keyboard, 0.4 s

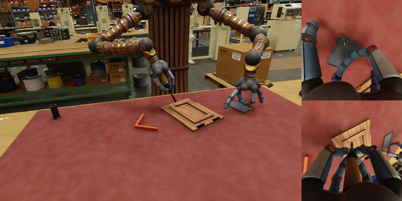R 82 437 1053, 43 90 -4, 73 -37 -57, 25, tips 0 -22 178, 23 1 178, 0 23 178, -22 1 179. L 540 550 993, 0 100 -1, 23 0 -97, 0, tips 0 8 163, 124 0 173, 0 -8 163, -124 0 173. Base. Camera 589, -2 44 90, 100 5 0

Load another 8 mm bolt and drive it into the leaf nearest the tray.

R> x15 L> r3
